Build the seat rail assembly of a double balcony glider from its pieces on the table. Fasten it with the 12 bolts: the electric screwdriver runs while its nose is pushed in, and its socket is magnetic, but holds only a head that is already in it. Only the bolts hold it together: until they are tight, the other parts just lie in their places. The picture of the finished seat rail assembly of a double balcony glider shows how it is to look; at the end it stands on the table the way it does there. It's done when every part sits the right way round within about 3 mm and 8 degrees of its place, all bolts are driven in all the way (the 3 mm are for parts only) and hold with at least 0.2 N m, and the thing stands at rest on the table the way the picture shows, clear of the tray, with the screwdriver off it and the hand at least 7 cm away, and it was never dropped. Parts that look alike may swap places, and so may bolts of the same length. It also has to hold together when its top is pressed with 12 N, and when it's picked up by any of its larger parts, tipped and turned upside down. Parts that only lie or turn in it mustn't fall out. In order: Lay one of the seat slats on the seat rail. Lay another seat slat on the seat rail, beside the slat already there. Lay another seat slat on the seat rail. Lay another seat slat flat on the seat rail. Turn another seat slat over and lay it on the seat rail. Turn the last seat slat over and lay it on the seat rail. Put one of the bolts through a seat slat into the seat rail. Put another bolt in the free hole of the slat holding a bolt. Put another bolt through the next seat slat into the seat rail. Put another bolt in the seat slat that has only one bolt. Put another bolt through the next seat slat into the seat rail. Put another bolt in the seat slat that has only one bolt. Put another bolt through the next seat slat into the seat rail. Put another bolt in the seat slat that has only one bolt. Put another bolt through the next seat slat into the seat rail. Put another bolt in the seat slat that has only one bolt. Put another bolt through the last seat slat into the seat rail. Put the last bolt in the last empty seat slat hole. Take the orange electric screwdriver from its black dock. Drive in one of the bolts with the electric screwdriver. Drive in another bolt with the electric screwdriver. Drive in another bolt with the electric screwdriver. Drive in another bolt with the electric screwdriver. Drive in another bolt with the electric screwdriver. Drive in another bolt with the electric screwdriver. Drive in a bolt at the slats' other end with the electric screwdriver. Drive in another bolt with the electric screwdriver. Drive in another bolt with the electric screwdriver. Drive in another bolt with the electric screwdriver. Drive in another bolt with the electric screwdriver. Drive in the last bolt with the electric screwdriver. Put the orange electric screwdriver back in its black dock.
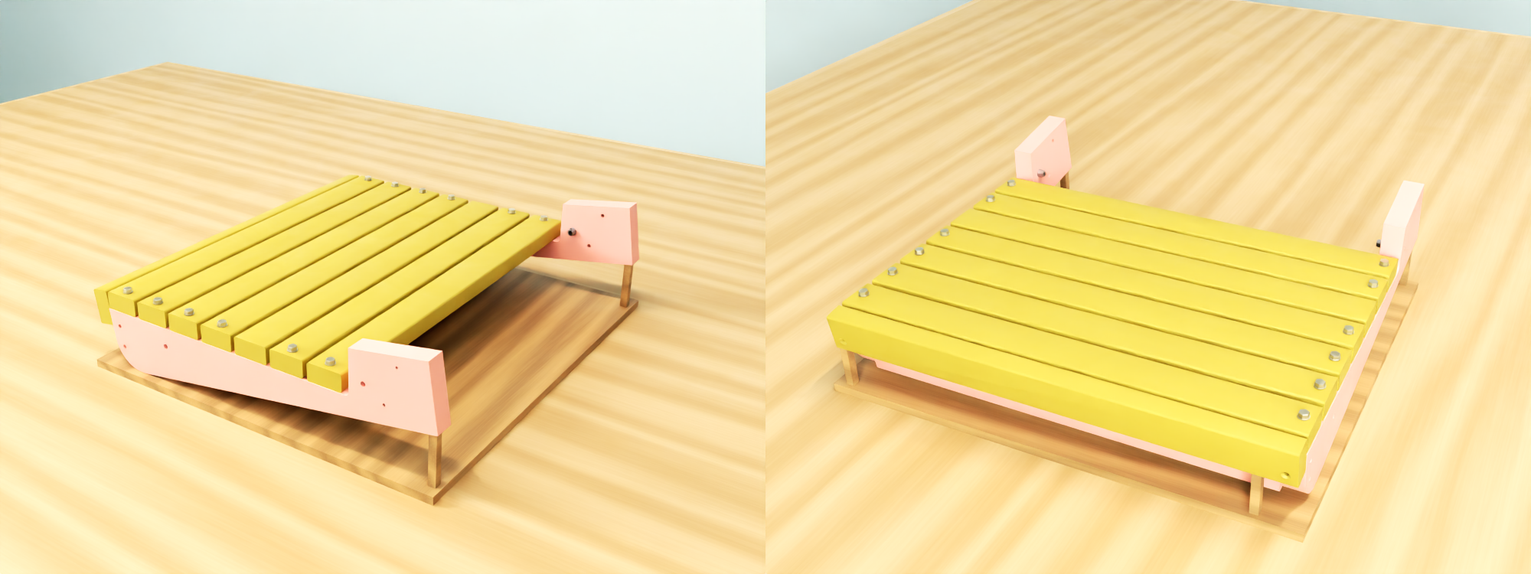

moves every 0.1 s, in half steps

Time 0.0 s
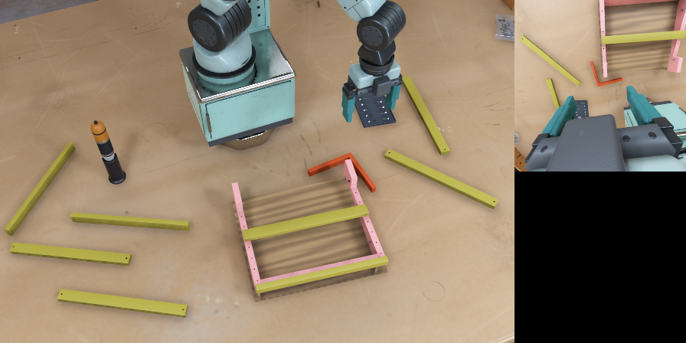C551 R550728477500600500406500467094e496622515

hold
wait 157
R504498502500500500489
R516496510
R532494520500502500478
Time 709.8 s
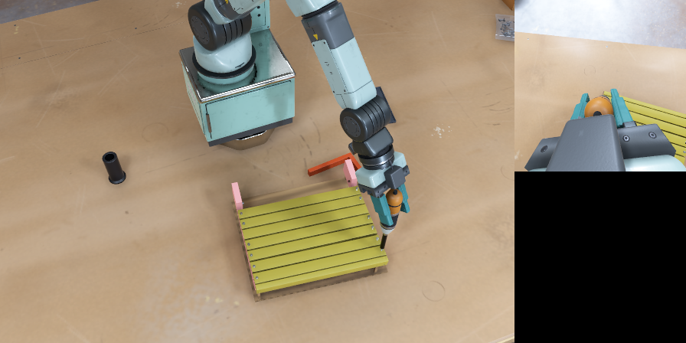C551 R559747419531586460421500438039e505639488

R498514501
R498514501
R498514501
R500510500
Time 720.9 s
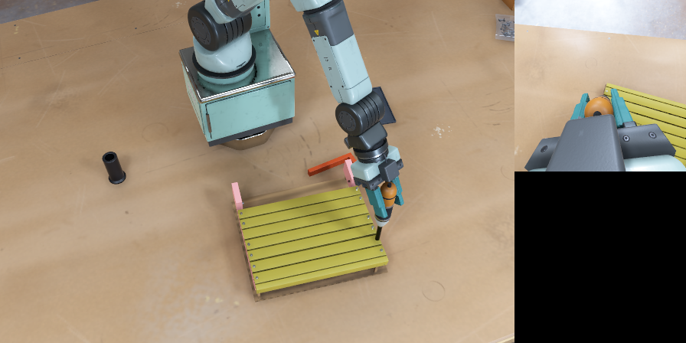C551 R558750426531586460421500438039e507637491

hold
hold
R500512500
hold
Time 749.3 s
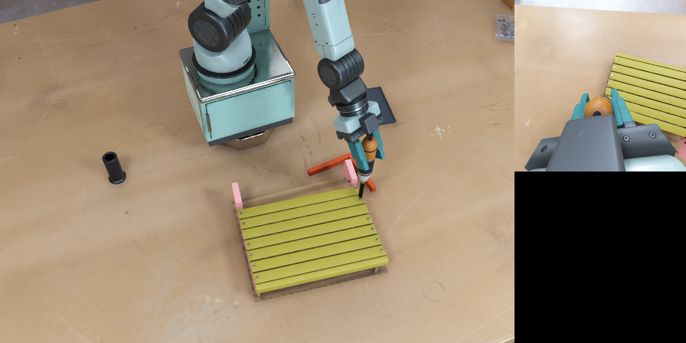C551 R552746456532586461421501438039e505626512

R494484528
R494494534
R496504527
R497506515
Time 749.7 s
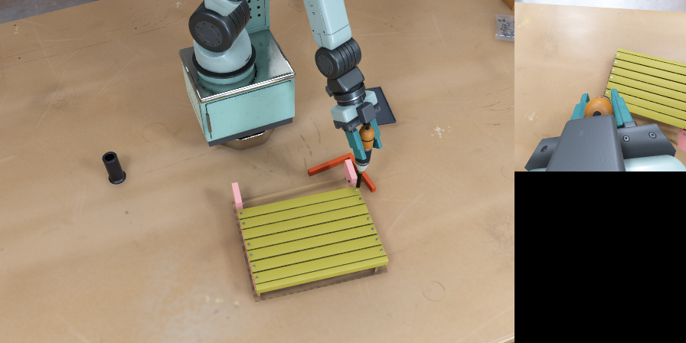C551 R551745462532586460421501438039e504625517

R498504507
hold
hold
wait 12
R498502501
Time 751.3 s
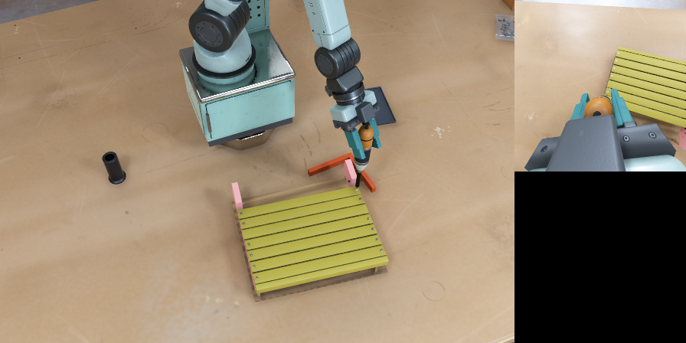C551 R550746463532586461421501438039e504625517

R498506501
R500510500
R500510500
R498508501
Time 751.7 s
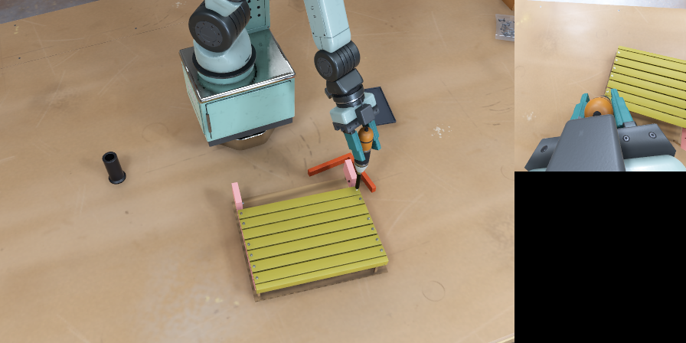C551 R550748463532586460421501438039e506626516

hold
hold
hold
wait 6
R500504503
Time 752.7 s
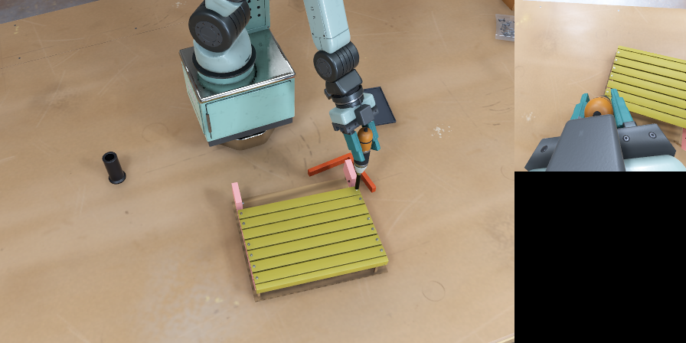C551 R550748463532586460421501438039e506626516

R498506504
R498506504
R498506504
R498508504
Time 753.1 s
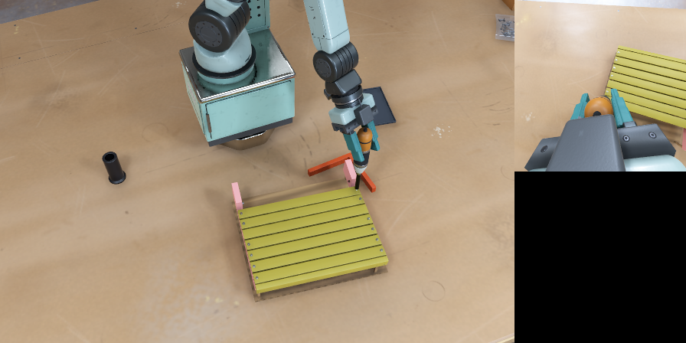C551 R550748463532586459421500438039e506626516

hold
R498508501501500502500
hold
R500508503
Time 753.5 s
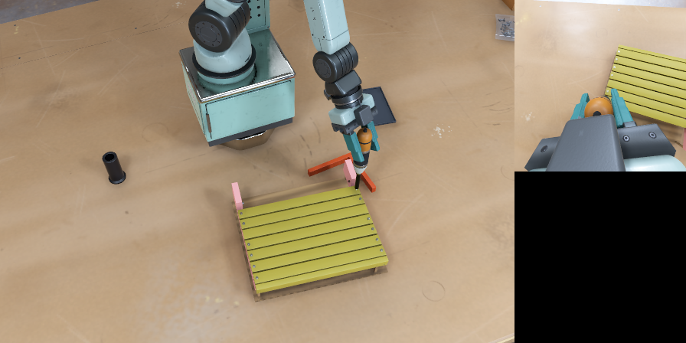C551 R550749463532586460421501438039e506626515

hold
R498508504
hold
hold
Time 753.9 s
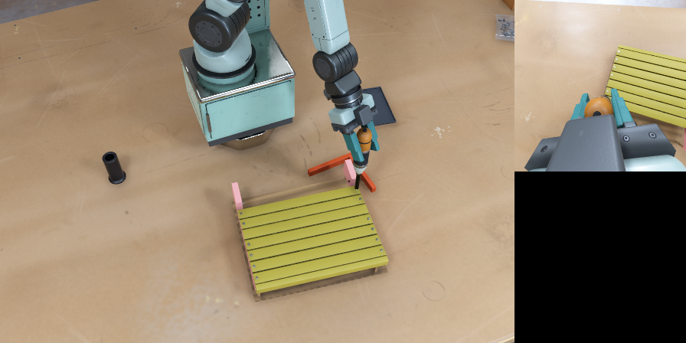C551 R550749464532585459421500438039e507626516

R497508503
hold
hold
R500510503
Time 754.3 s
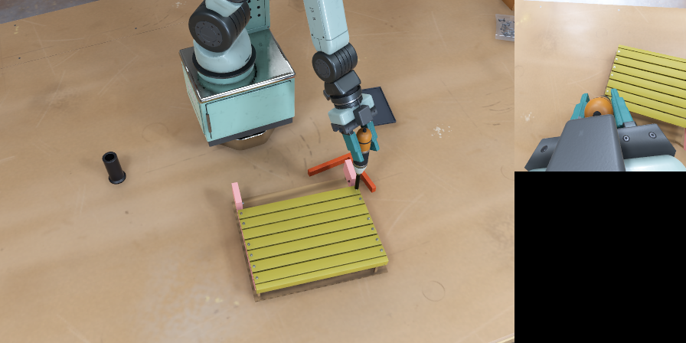C551 R550749464533585459421500438039e507626515

hold
R498508501
hold
R498508501
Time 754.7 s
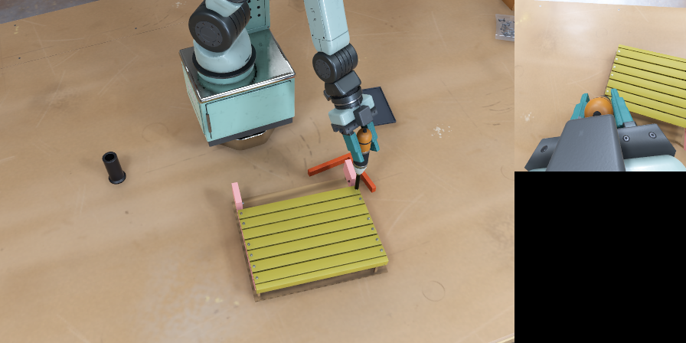C551 R550750464532585459421500438039e507627515

R498510501
hold
hold
hold
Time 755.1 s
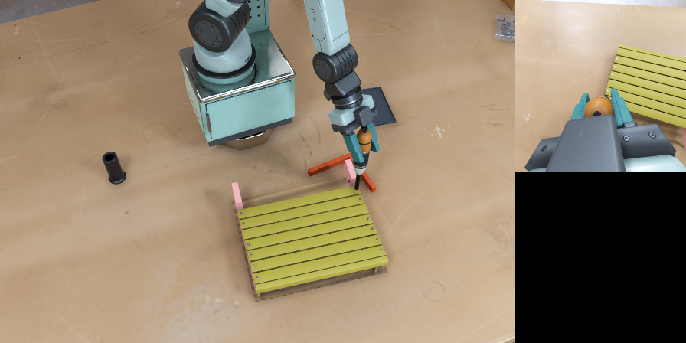C551 R550750463532586459421500438039e507627515

R498508501
hold
hold
R498508501
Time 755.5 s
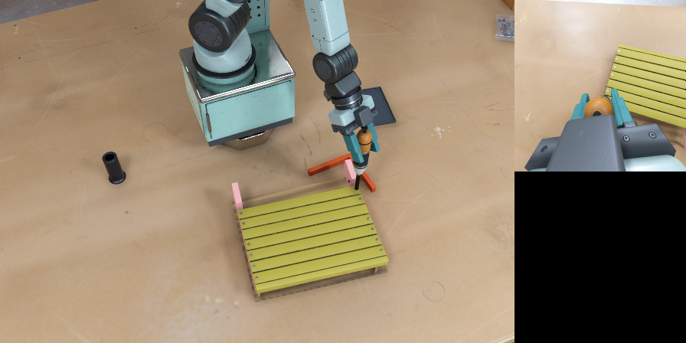C551 R550750463532586460421500438039e507627515

hold
R498508501
R498510501
hold
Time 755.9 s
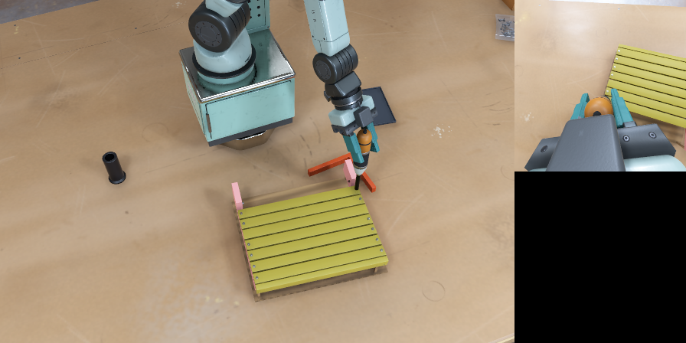C551 R550750463532586460421501438039e507627515

hold
hold
hold
hold
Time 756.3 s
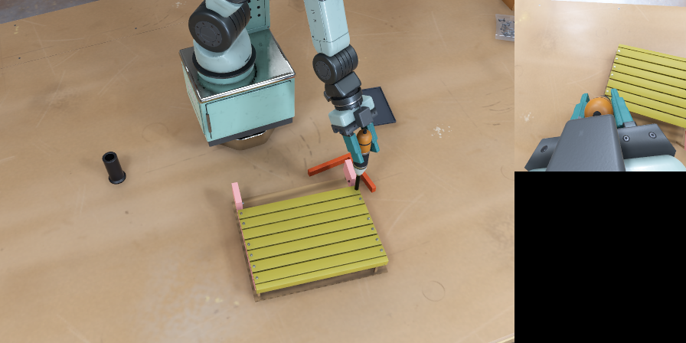C551 R550750463532586460421501438039e507627514

hold
R498510501
hold
hold
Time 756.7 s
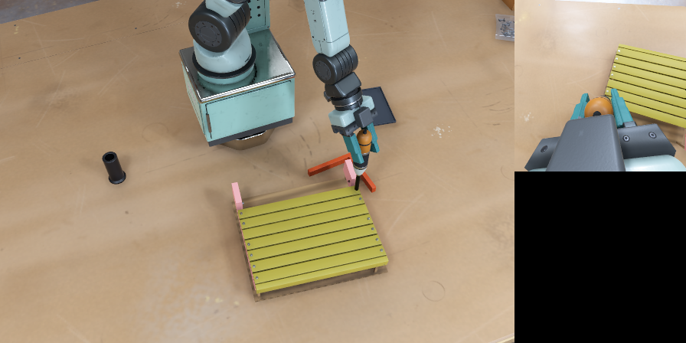C551 R550750463532586460421501438039e507627514

hold
hold
hold
hold
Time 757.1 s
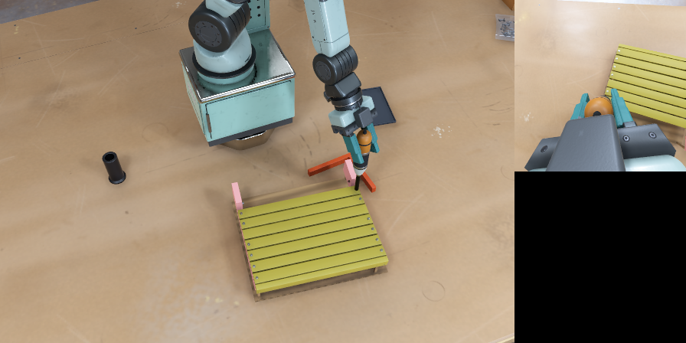C551 R550751463532586460421501438039e508627514

R498510501
hold
hold
R498508501
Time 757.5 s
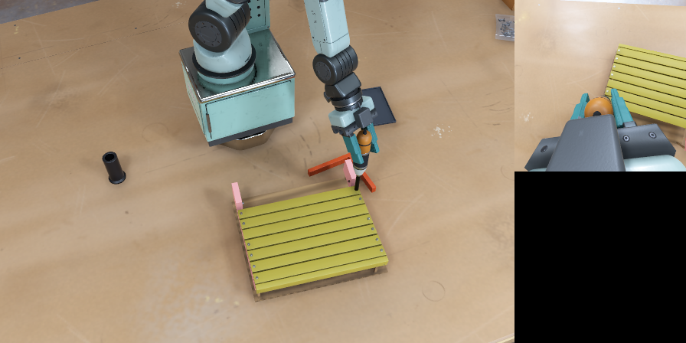C551 R550751463532586460421500438039e508627514

hold
hold
R498510501
hold
hold
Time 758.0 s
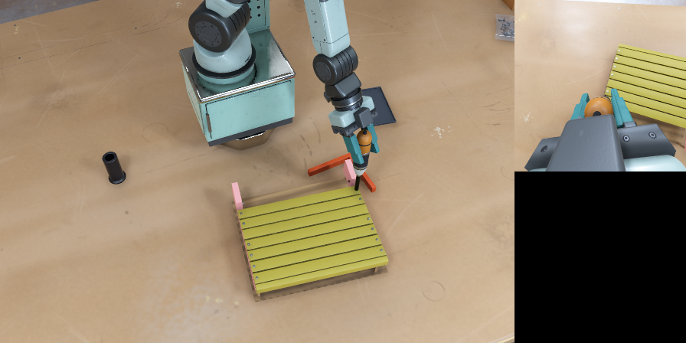C551 R550751463532586460421500438039e508627514

hold
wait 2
Re500504484
hold
hold
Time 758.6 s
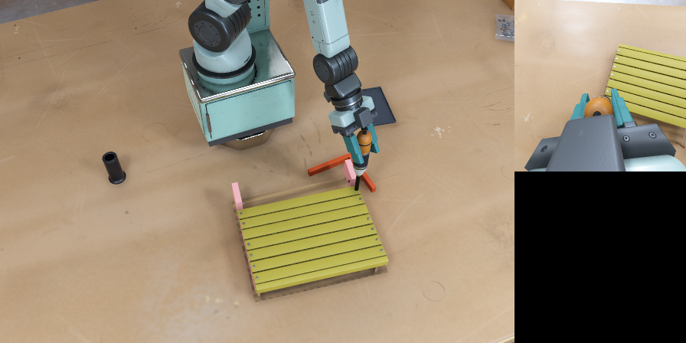C551 R550751463532586460421500438039e507627513

hold
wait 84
R500498503
R500480503
R498468501501502502500
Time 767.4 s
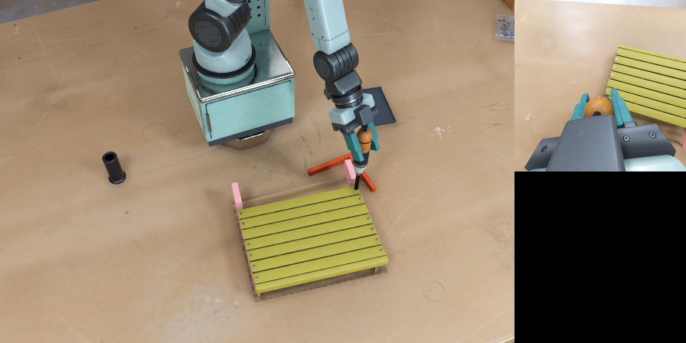C551 R550748464532586460421500438039e506626515

R493462495
R481464480500510500500
R462470464500518500500
R443478453502528499500
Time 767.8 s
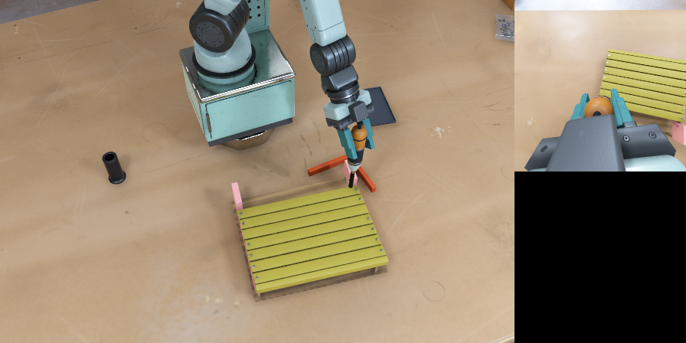C551 R544742458527586458416500446039e502623519

R426484445502534499500
R412486443503540500500
R403486445501542502500
R401486449501542502500
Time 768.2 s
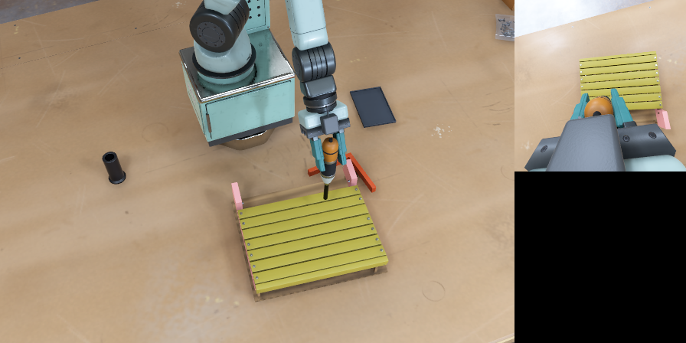C551 R525739447514587453404501473039e499622520

R398492455501542502500
R401494462501540502500
R402494466501540502500
R399494472502542499500
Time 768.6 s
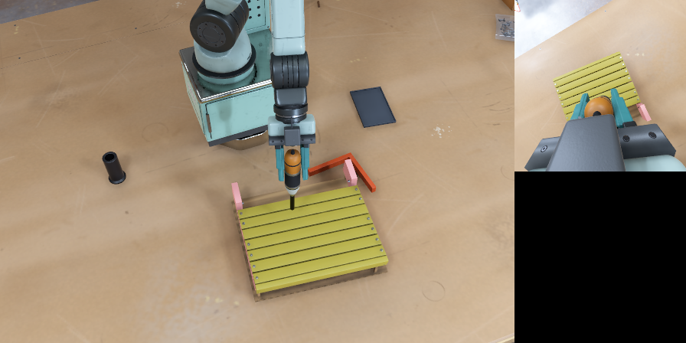C551 R504737439500588452400501502039e500623518

R394496476500544500500
R392498482501544502500
R393496490501542502500
R392494495500542500500
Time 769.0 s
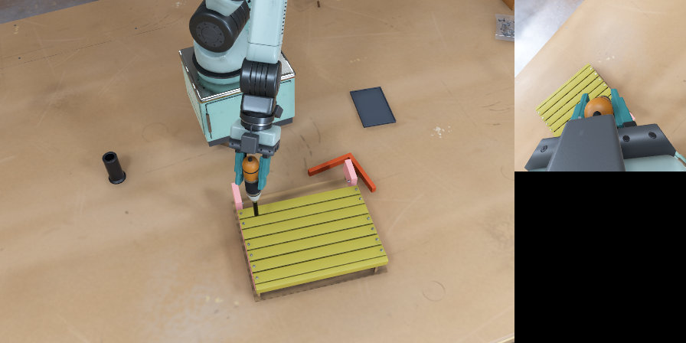C551 R481737435485588455406501534039e501624515

R393496502500542500500
R394498507501544502500
R392498511501544502500
R395498517500544500500
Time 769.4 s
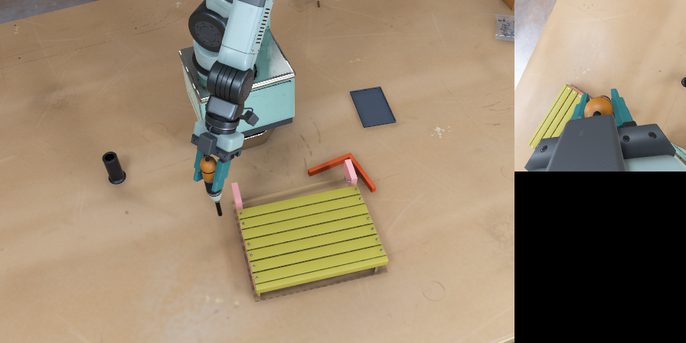C551 R459736436472588462421501561039e502626510

R395500524500544500500
R398500530501544502500
R405500532501544502500
R404498538501546502500
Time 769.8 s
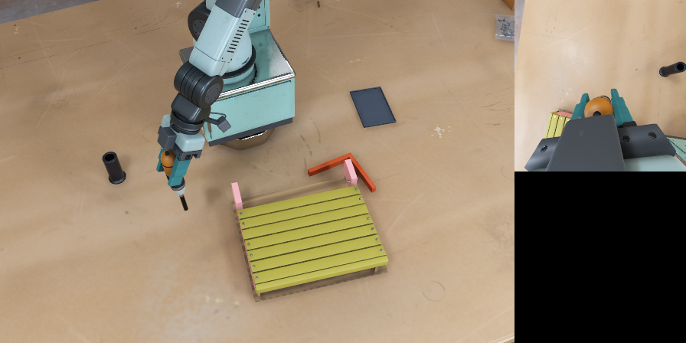C551 R437737443461588474445500584039e501628502

R406498543498544501500
R409496549498544501500
R411496555501544502500
R415498560501546502500
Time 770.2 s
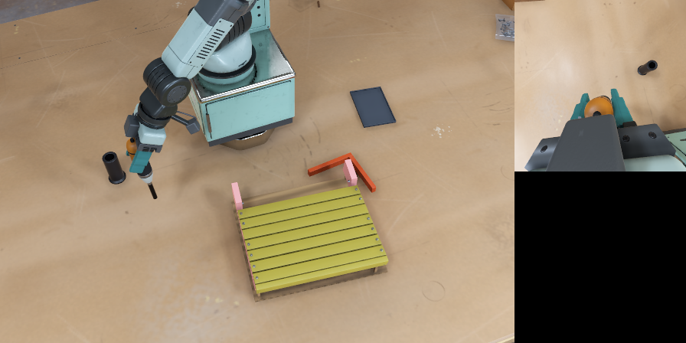C551 R418736454454588488475500597039e499632493

R418500565500546503500
R421500570500546503500
R423498579500546503500e471524452
R431500583500544503500
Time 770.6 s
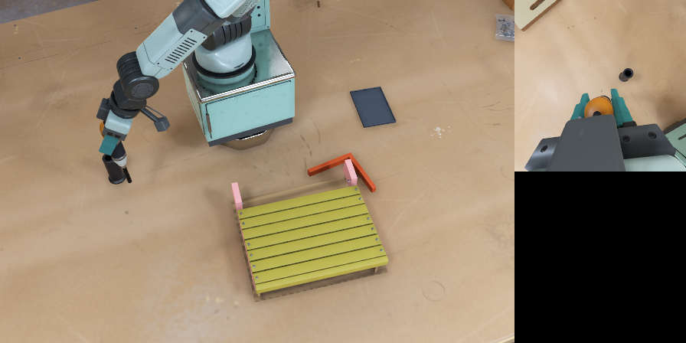C551 R401737469451587504509501600039e494636483

R434502590500546503500
R443504588501544502500
R454502579501540502500
R463500569501534502500
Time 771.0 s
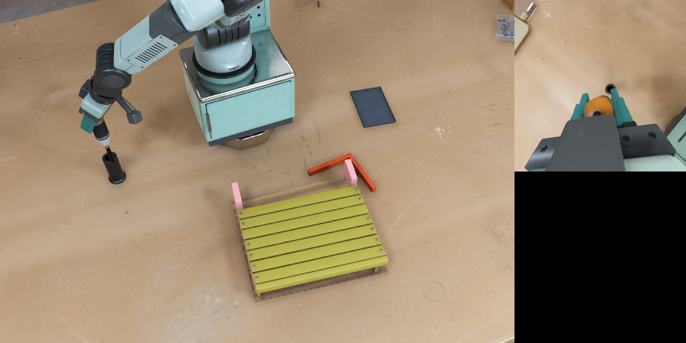C551 R389738487454587519540501592039e484640475

R473500556501526502500
R482500541500520503500
R487502529500514503500
R494502518501508502500
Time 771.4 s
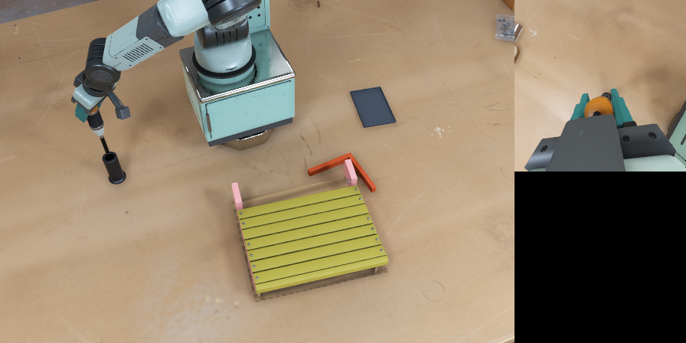C551 R385738495455586525551501586039e479642471

hold
hold
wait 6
R500500500
R500512497
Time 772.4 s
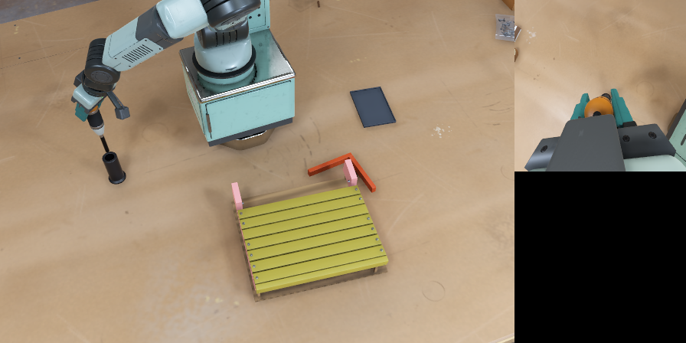C551 R385738496456586526552501585039e478643471

R502528496
R500542497
R500554497
R502556499
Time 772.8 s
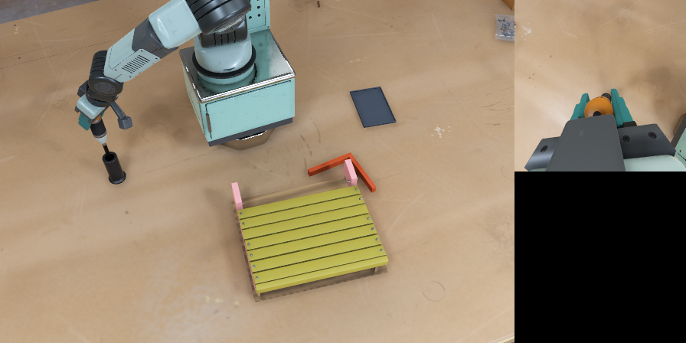C551 R385747495455586526552501585039e473645468

R502554499
R500550500499500498500
R500546500
R502534499
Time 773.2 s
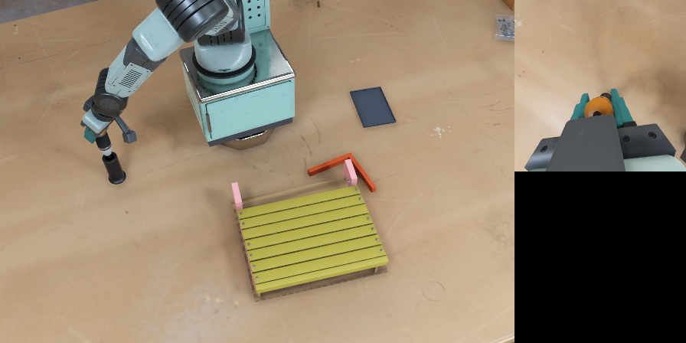C551 R385759495456586526552501585039e462647467

R503520500
R501508502
R500502500
hold
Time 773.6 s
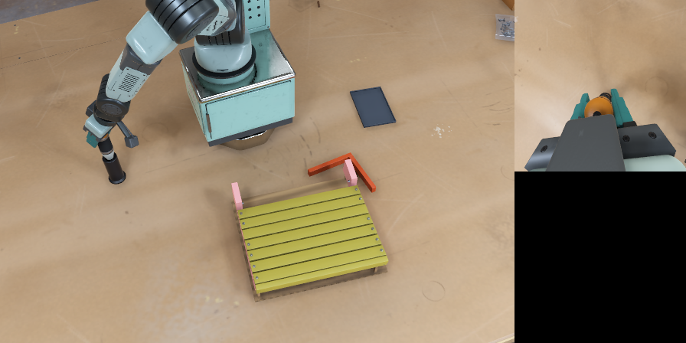C551 R385762495456586526552501585039e459647467

hold
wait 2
R500502500
R500506500
R500508500
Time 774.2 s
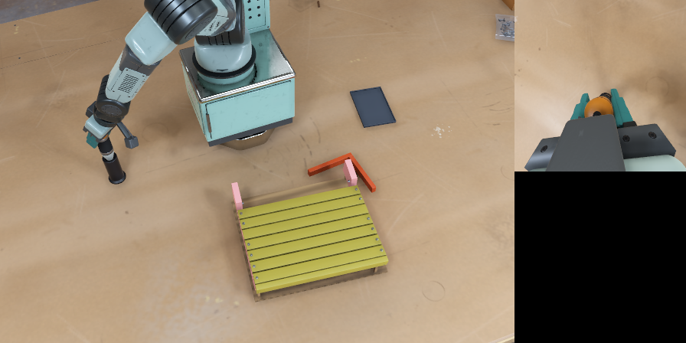C551 R385763495456586526552501585039e458647467

R502508499
R500508500
R500506500
R500498500500500500500
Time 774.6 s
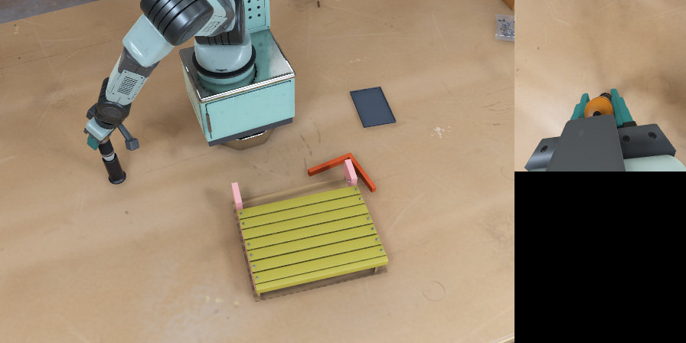C551 R385764495456586526552501585039e457647466

hold
hold
hold
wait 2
R500498500500500500523
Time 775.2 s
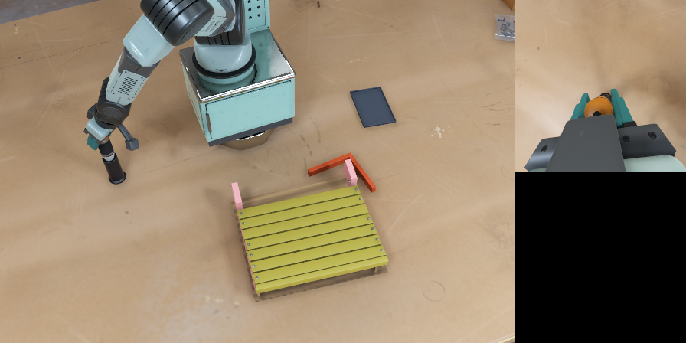C551 R385764495456586526552501585039e457648466

R500500500
hold
hold
hold
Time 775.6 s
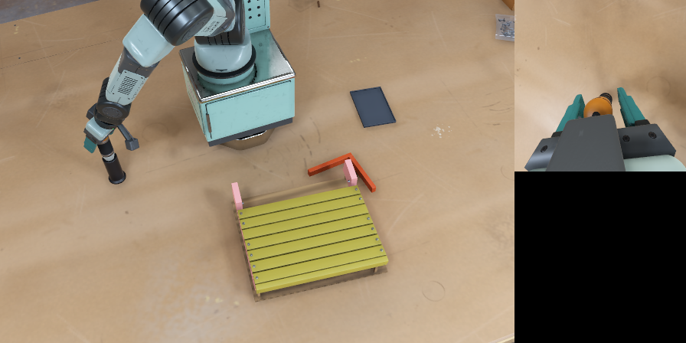C551 R385764495456586526552501585062e457647466

hold
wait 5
R505496496
R514488491
R526476484
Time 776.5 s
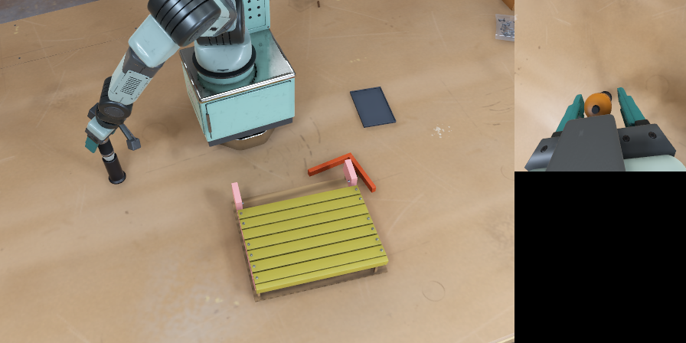C551 R387762494456586526552501585062e460648466

R538462477
R544452472
R550446469
R550448472
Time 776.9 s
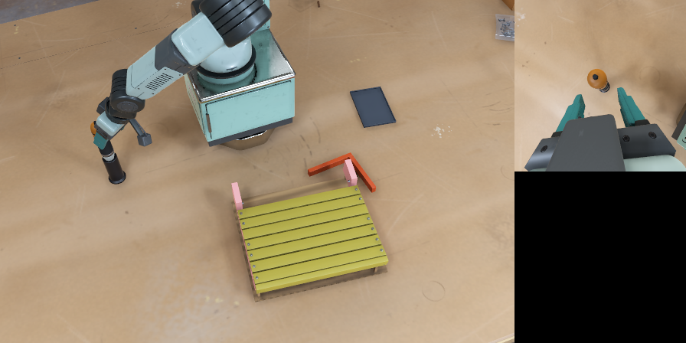C551 R397752488456586525552502585062e482649466

R547452475
R541460477
R533470480
R524478485
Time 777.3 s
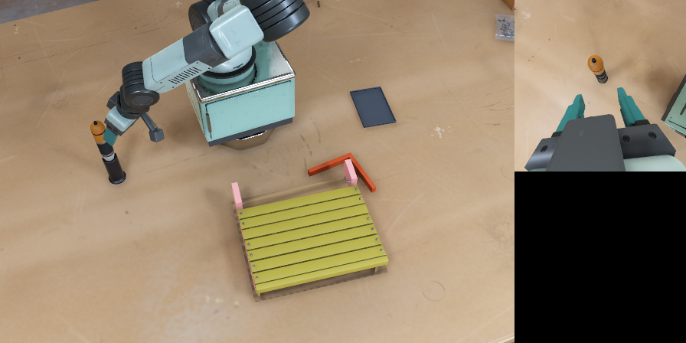C551 R405744483456586525552502585062e500651470

R518486490
R509494495
R504498499
hold
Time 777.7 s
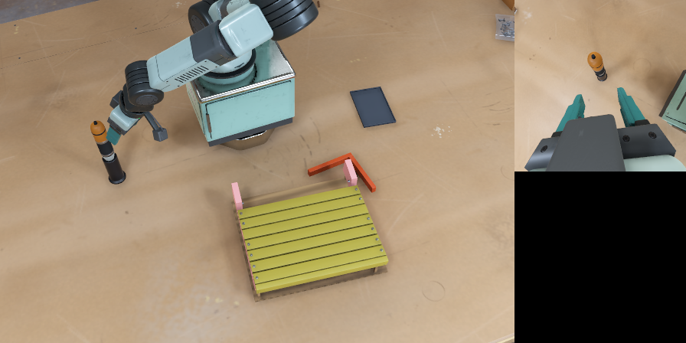C551 R407742482456586526552501585062e504652472

hold
hold
hold
hold
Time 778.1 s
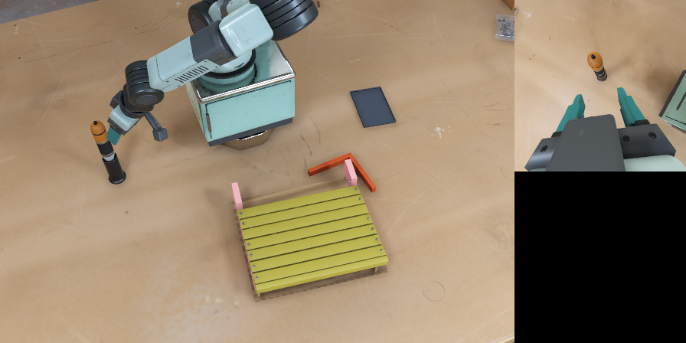C551 R407743482456586526552501585062e504652472

hold
hold
hold
hold
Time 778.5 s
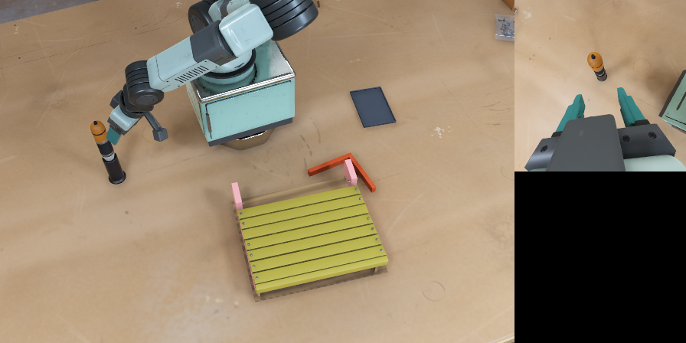C551 R407743482456586526552501585062e504652472

done
